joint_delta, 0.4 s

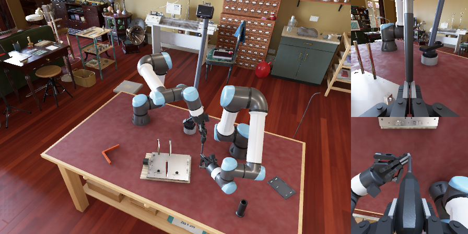R joints 48 18 75 103 73 -60, 344 211 337, -11 32 -94, -94 -34 -1, 32. L joints -16 21 116 55 57 5, 358 231 144, -64 -76 -13, -76 65 -1, 2. Camera 1371 488 1252, -72 -33 -61, -42 91 2

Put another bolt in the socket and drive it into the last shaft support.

R501501502501501501490 L500504501501500498498
